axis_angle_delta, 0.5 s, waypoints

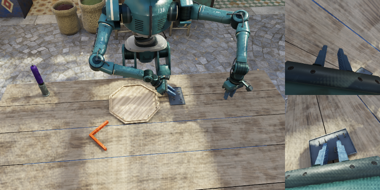R 381 125 49, 10 76 -64, 99 -12 0, 24. L 494 421 113, 0 0 -100, 34 -94 0, 30. Base. Camera 1289 -153 1064, -66 6 -75, 9 100 0

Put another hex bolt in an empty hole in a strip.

right position: 0.0 -0.1 -0.7
left position: -0.1 -0.1 0.1
base: 0.0 0.0 0.0
